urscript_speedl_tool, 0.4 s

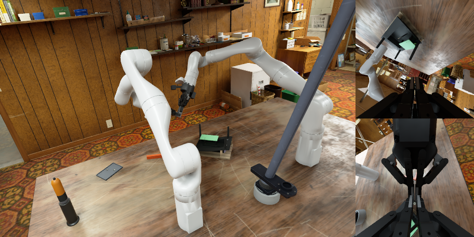R -28 488 1112, -38 75 -55, -38 41 83, 6. L -53 509 1089, 85 50 15, -38 40 83, 2. Camera 708, -4 44 90, 100 9 0

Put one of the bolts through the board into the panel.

speedl(in_tool([0.000, 0.000, -0.002, 0.00, 0.00, 0.00]), a=5) # right
rq_move(255) # right
speedl(in_tool([0.001, 0.000, -0.001, 0.00, -0.01, 0.01]), a=5) # left
rq_move(205) # left
